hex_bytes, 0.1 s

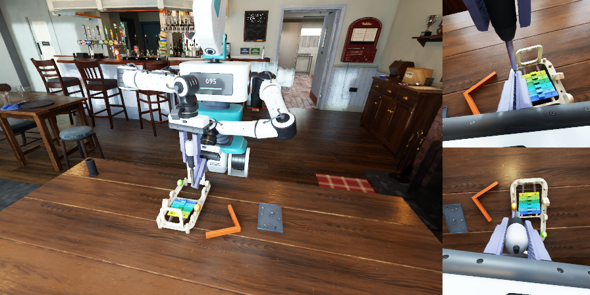R -104 376 655, 0 100 1, -91 0 41, 34. L -98 497 672, -24 65 -72, -95 0 32, 2. Base. Camera 644, 0 45 89, 100 -1 0

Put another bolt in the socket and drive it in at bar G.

7FC80380B7FF80180ECF3800800800800800800FF4800800800
